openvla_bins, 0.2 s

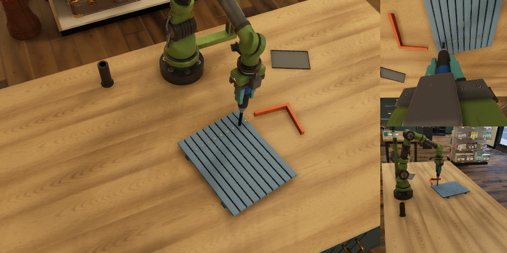R 168 -95 1272, 1 58 81, -84 45 -31, 32. Camera 1171, -1 -57 -82

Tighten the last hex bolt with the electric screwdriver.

128 129 130 128 128 128 0
